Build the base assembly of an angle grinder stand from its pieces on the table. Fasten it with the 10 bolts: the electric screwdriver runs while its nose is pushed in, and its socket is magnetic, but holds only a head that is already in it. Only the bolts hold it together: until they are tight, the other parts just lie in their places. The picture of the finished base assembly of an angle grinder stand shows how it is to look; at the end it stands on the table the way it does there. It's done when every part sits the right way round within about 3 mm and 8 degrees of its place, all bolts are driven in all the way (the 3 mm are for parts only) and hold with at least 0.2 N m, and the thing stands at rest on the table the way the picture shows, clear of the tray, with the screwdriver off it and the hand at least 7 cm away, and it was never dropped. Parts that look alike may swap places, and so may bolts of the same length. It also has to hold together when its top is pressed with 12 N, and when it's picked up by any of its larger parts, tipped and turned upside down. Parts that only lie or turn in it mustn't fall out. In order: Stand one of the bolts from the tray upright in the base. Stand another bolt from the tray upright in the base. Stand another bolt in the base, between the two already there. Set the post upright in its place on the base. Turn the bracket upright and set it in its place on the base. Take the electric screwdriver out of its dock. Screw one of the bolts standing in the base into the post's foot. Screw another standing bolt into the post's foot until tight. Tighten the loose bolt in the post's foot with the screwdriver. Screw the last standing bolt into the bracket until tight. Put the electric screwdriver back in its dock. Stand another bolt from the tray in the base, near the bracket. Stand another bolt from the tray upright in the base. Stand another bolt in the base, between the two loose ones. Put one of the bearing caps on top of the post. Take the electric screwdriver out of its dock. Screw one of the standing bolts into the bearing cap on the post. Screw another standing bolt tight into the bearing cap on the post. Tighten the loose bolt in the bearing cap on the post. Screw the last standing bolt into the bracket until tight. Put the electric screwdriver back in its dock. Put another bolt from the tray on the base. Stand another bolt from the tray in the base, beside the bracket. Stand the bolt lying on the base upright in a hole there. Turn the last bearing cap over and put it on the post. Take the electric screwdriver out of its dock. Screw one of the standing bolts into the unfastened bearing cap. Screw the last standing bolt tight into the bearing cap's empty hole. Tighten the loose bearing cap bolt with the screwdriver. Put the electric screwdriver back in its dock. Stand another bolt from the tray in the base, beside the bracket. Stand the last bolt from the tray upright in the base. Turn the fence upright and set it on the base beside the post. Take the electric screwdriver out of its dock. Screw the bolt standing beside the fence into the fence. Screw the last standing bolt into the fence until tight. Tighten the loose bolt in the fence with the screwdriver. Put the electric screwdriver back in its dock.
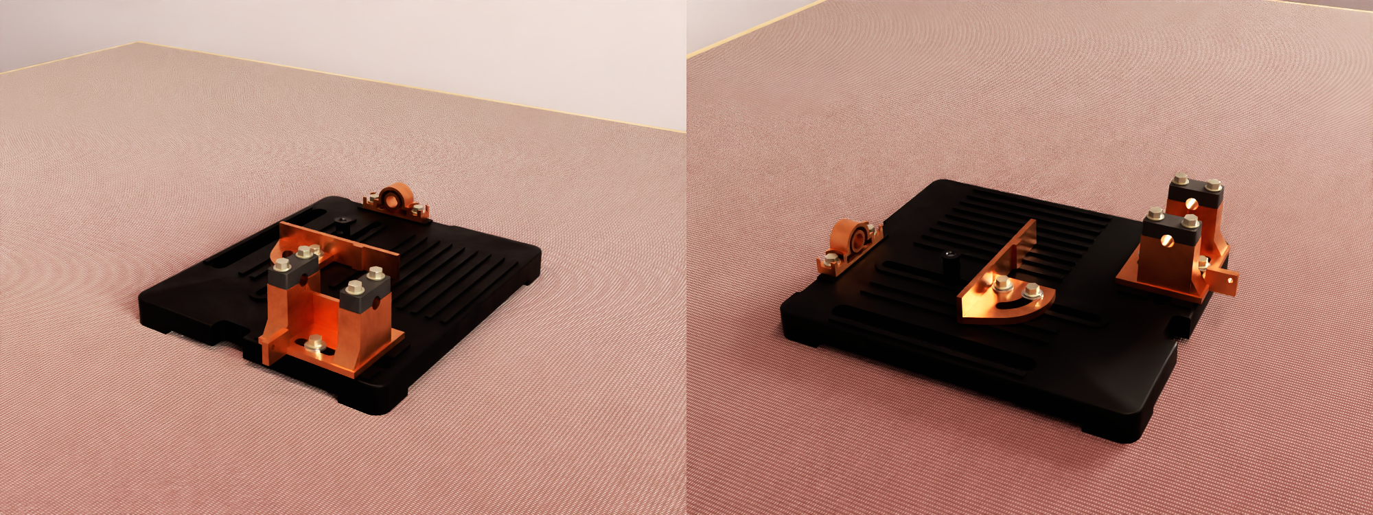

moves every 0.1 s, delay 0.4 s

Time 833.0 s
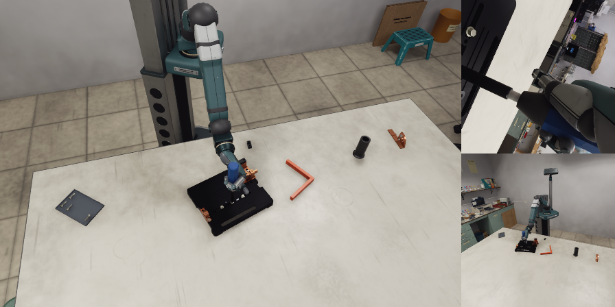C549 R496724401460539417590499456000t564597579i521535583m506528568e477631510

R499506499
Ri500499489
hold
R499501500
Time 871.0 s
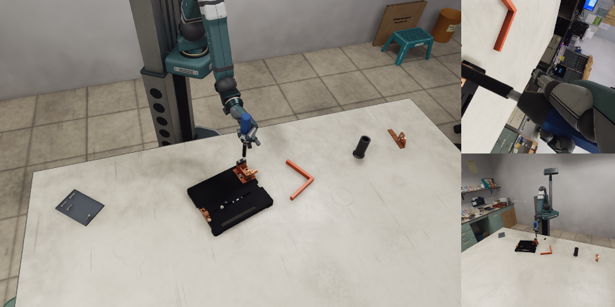C549 R509708439472540413595499469000t565596579i521534582m505528567e479607534

Ri500499490
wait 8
R500501501
R501503501
R501505501
R501505501
R500504501
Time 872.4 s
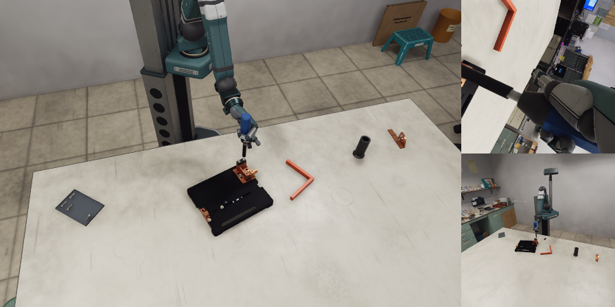C549 R509708439472540413595499469000t565596579i521534582m505528567e479607534

R500503501
hold
hold
R500500501
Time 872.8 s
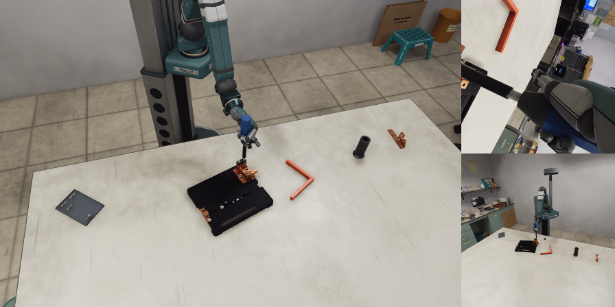C549 R509710440472540413595499469000t565596579i521534582m505528567e479608533

hold
R500500501
hold
R501500500
R501501500
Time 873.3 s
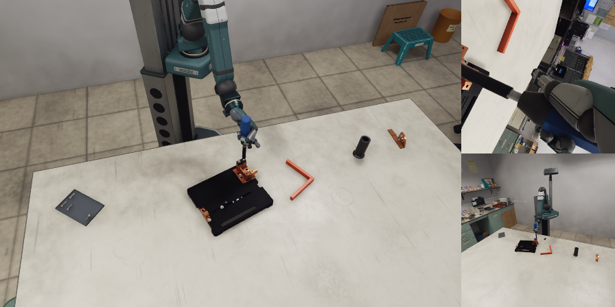C549 R508711440472540413595499469000t565596579i521534582m505528567e480609532

Ri501499490
hold
R500501500
hold
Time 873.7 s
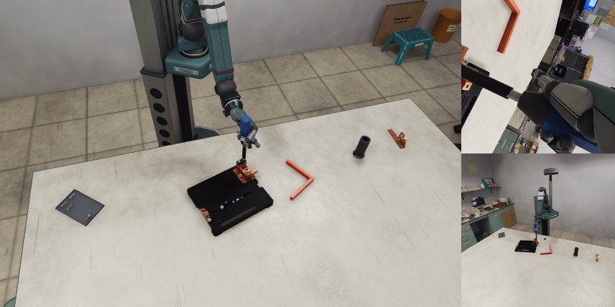C549 R509711440472541413595499469000t565596579i521534582m505528567e480609532

hold
hold
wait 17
R500500500
R500498500
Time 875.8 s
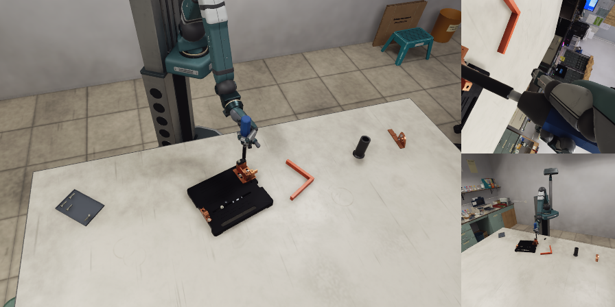C549 R509711440472541413595499469000t565596579i521533582m505528567e480609532

R500497500
hold
hold
hold
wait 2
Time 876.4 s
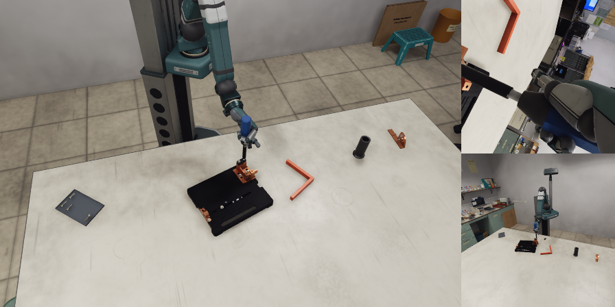C549 R509711440472541413595499469000t565596579i521533582m505528567e479608533

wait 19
R501500500
R501501500
hold
R501500500
R500499501
hold
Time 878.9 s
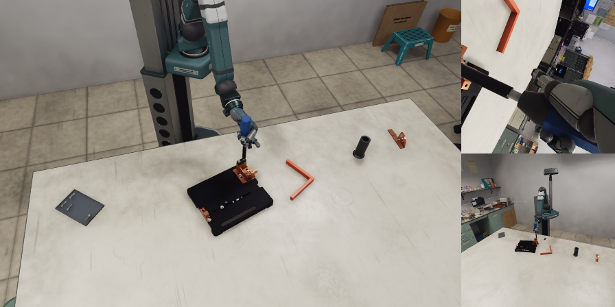C549 R509711439472540413595499469000t565596579i521533582m505528567e480609532

R500500501
hold
hold
R501501501
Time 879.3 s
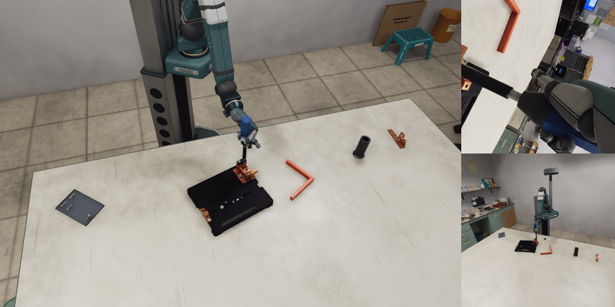C549 R509711439472540413595499469000t565596579i521533582m506528567e480609532

hold
hold
hold
hold
hold
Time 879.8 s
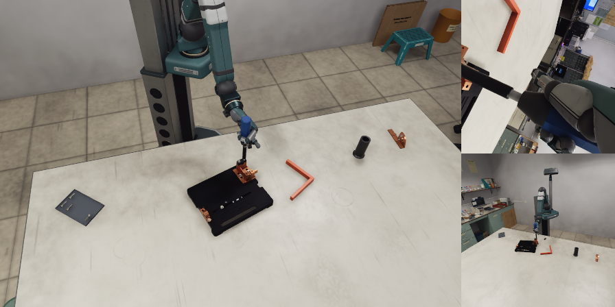C549 R509711440472541413595499469000t565596579i521533582m505528567e480609532

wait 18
R500501500
R500503499
R499504499
R499504499i500499490
hold
R500503500
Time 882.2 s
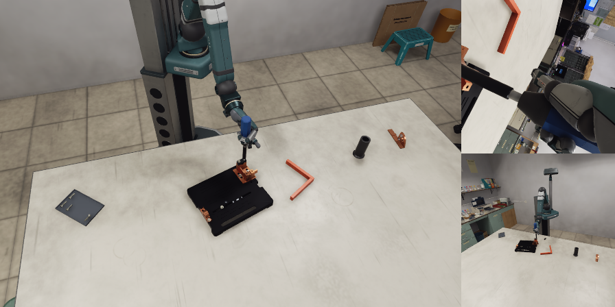C549 R509711439472541413595499469000t565596579i521533582m505528567e480609532

R500503500
hold
R499503500i501499489
hold
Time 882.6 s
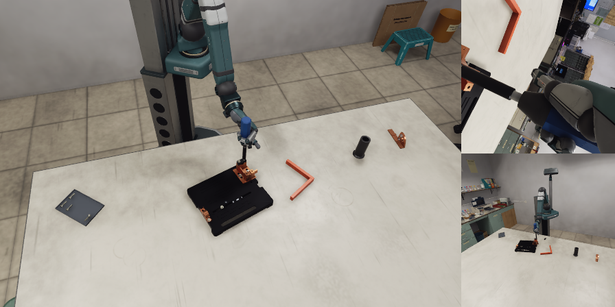C549 R509712439472541413595499469000t565596579i521533581m505528567e480609531

R499503500
hold
R500503500
hold
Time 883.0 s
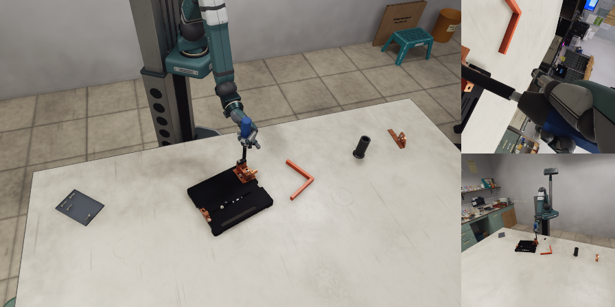C549 R509712439472541413595499469000t565596579i521533581m505528567e480610531

R499503500
R499503500
hold
R499503500
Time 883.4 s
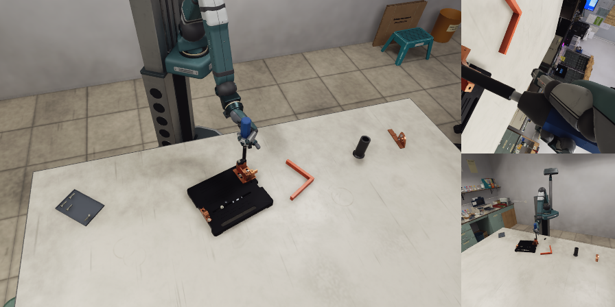C549 R509713439472541413595499469000t565596579i521533581m505528567e480610531

hold
R499503500
hold
R499503499
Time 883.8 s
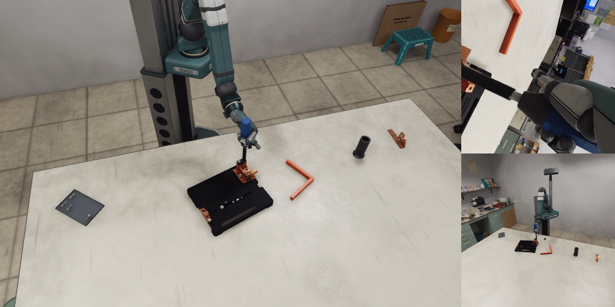C549 R509713439472541413595499469000t565596579i521533581m505528567e480610531

R499503500
R499503500
R499503500
R499504500
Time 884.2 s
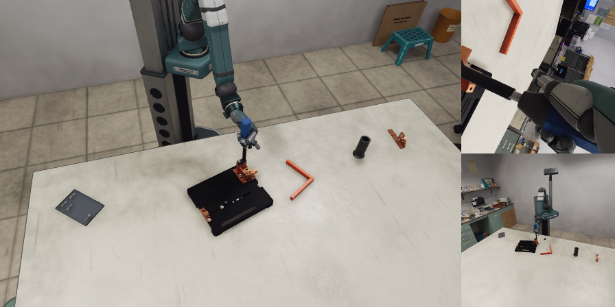C549 R509713439472541413595499469000t565596579i521533581m505528567e480610531

hold
hold
R500503500
hold
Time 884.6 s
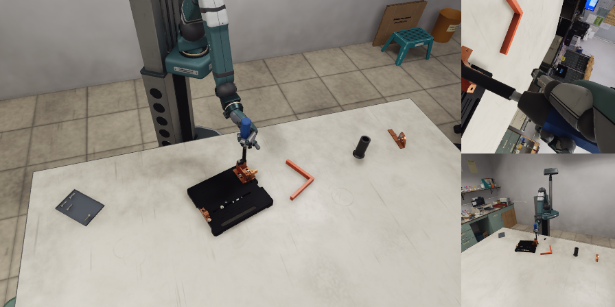C549 R509713439472541413595499469000t565596579i521533581m505527567e480610530

hold
R499503499
hold
R498503500
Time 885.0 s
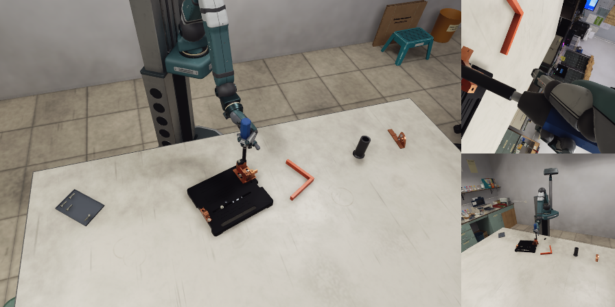C549 R509714439472541413595499469000t565596579i521533581m505527567e480610530

hold
hold
hold
hold
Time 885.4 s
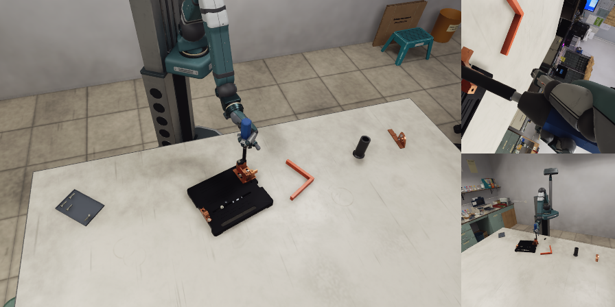C549 R509714439472541413595499469000t566596579i521533581m505527567e481611530

hold
hold
hold
hold
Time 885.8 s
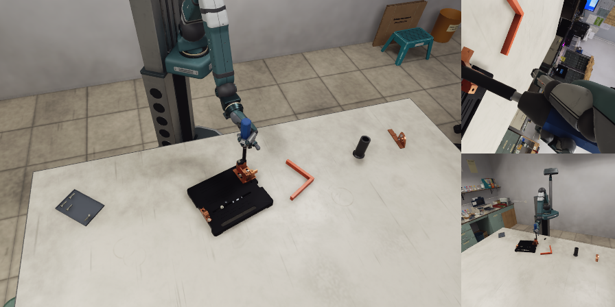C549 R509714439472541413595499469000t565596579i521533581m505527567e480611530

hold
hold
hold
hold
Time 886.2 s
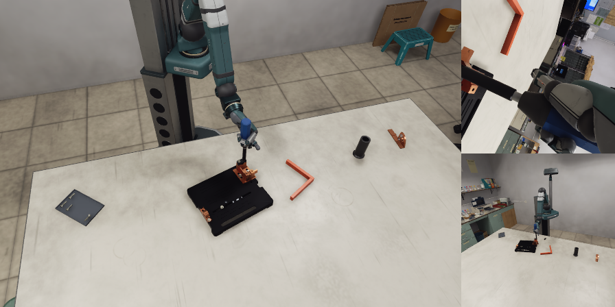C549 R509714439472541413595499469000t565596579i521533581m505527567e480611530

hold
hold
hold
hold
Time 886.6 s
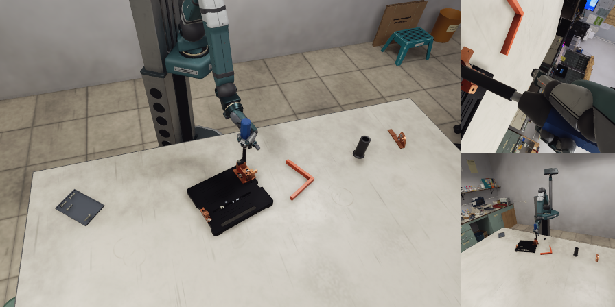C549 R509714439472541413595499469000t565596579i521533581m505527567e480611530

hold
hold
hold
hold
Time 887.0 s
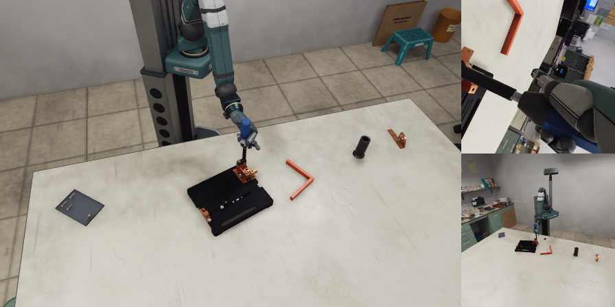C549 R509714439472541413595499469000t565596579i521533581m505527567e480611530

hold
hold
hold
hold
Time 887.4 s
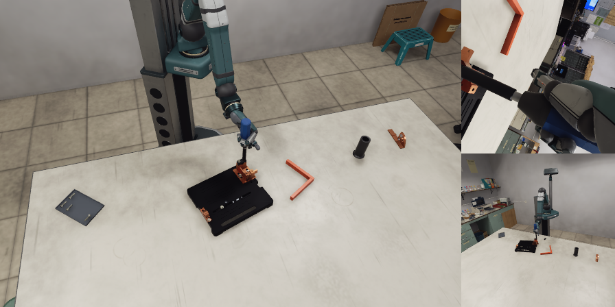C549 R509714439472541413595499469000t565596579i521533581m505527567e480610530

R499502500
R499500500
R499497500
R500494500
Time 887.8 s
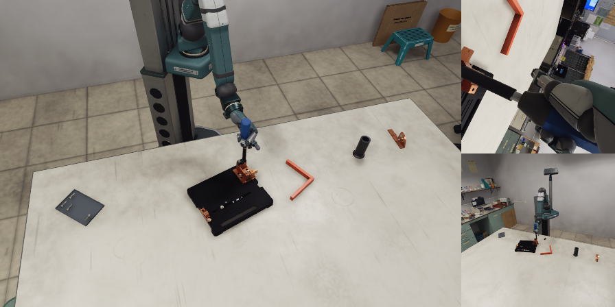C549 R509714439472541413595499469000t565596579i521533581m505527567e480610530

R500489500
R500482499
R499481500
R500485500
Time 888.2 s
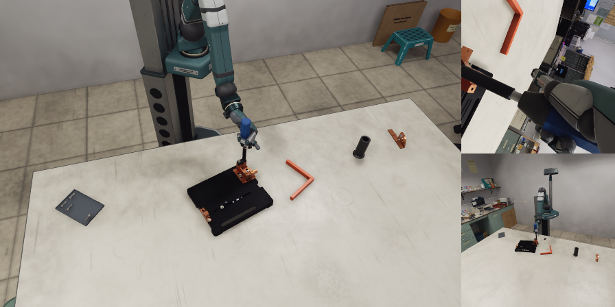C549 R509713439472541413595499469000t566596579i521533581m505527567e480610531

R500491500
hold
hold
hold
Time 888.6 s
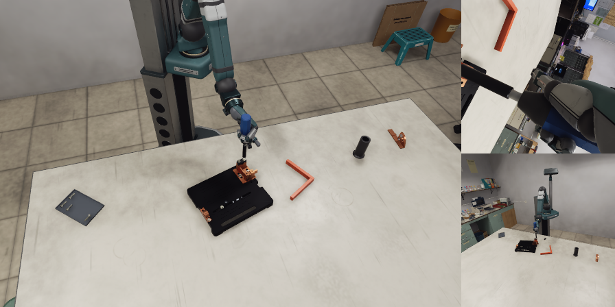C549 R508707439472540413595499469000t566596579i521533581m505527567e478607535

hold
hold
hold
hold
hold
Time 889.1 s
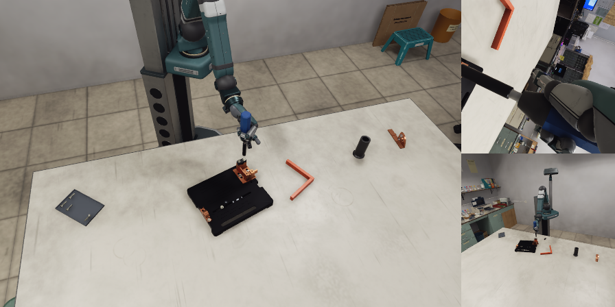C549 R508706439472540413595499469000t566596579i521533581m505527567e478606536

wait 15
R499501500
R496503499501501500500
R493505497
R490506496500502500500
R490506496500502500500
R492505496
R496503498501501500500
hold
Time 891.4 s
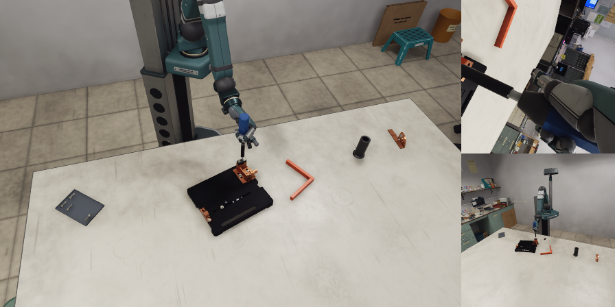C549 R506708438470540413594500467000t566596579i521533581m505527567e478607534

hold
hold
hold
hold
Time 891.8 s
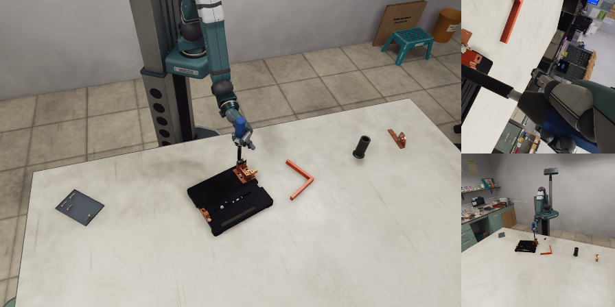C549 R503710437469540414594500466000t566596579i521533581m505527567e477608532

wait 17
R500501500
R500504500
R500505501
R501505501
R501504501
R500504500
R500504500500500500500
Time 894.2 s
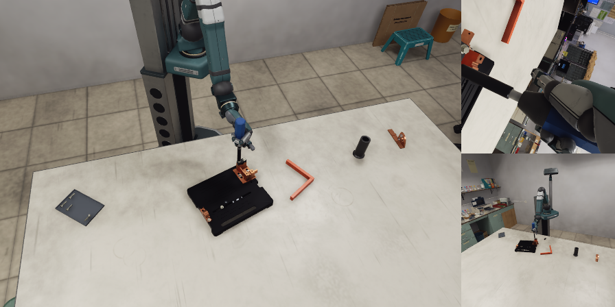C549 R503711437469540414594500466000t566596579i521533581m505527567e478609531

R500504500
hold
R499504501
R500504502
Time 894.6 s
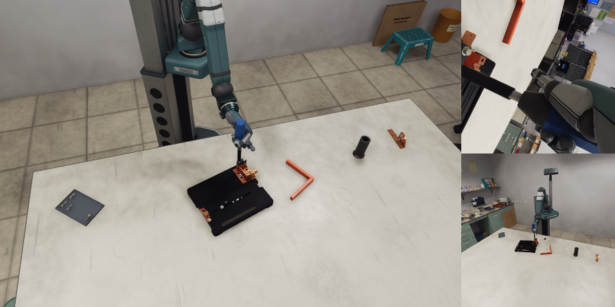C549 R504712437469540414594499466000t565596579i521533581m505527567e478609530

hold
R500504501
hold
hold
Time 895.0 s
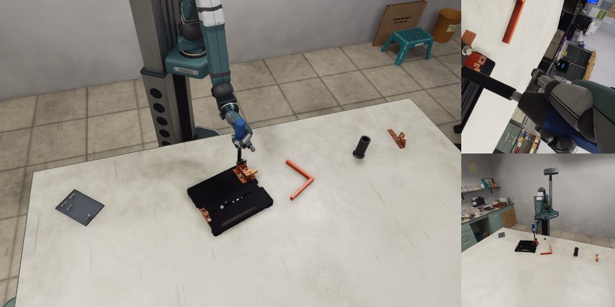C549 R503712437469540414594499466000t565596579i521533581m505527567e478610530

hold
hold
hold
hold
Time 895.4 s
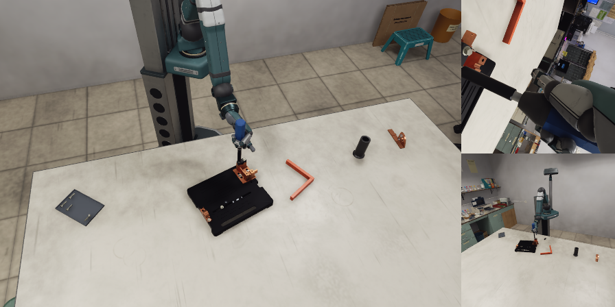C549 R504712437469540414594499466000t565596579i521533581m505527567e478610530

hold
hold
hold
hold
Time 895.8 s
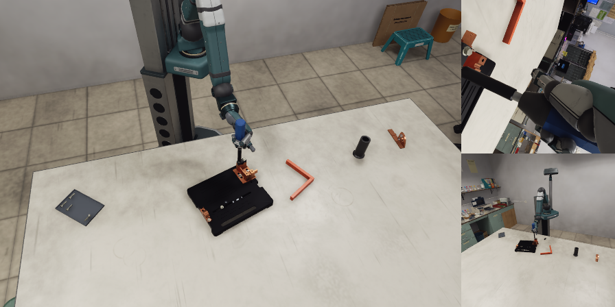C549 R504712437469540414594499466000t565596579i521533581m505527567e478610530

hold
hold
hold
hold
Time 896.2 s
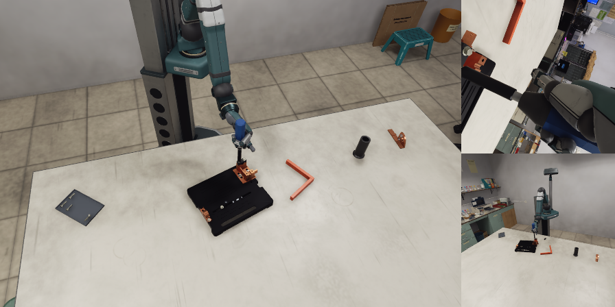C549 R503712437469540414594499466000t566596579i521533581m505527567e478610530

hold
hold
hold
hold
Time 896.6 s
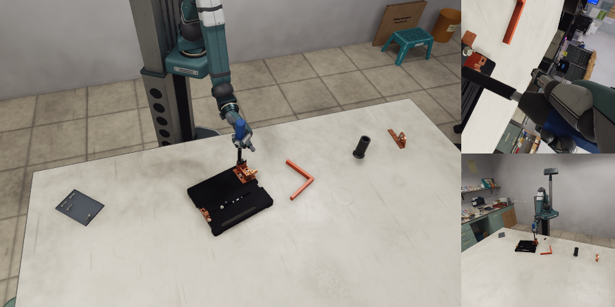C549 R503712437469540414594499466000t566596579i521533581m505527567e478610530

hold
R500499500
R500495500
R500493501
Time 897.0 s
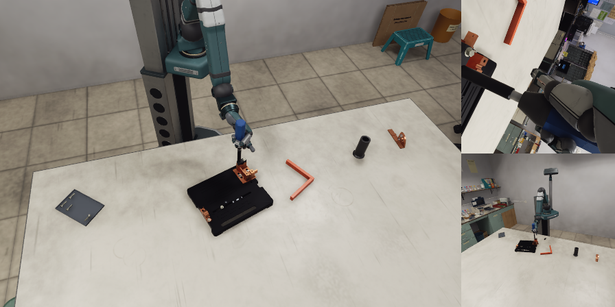C549 R504712437469540414594500466000t566596579i521532581m505527567e478610530

R500490501
R500492501
hold
hold
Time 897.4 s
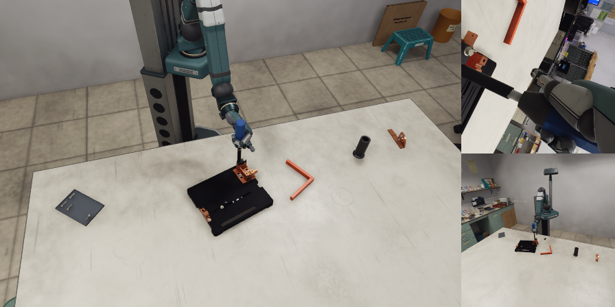C549 R503711437469540414594500466000t566596579i521532581m505527567e478609531

hold
hold
hold
hold
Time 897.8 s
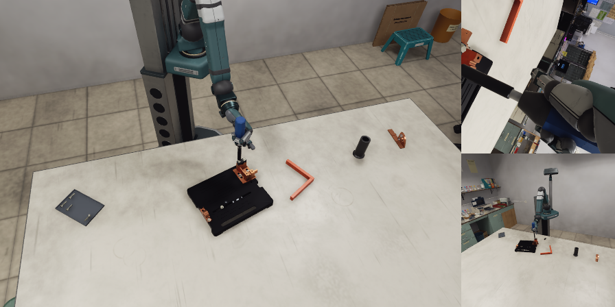C549 R503709437469540414594500466000t566596579i521532581m505527567e477608532

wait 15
R500501501
R500504501
R501506501
R501505501
R501503501
R500503501501500500500
hold
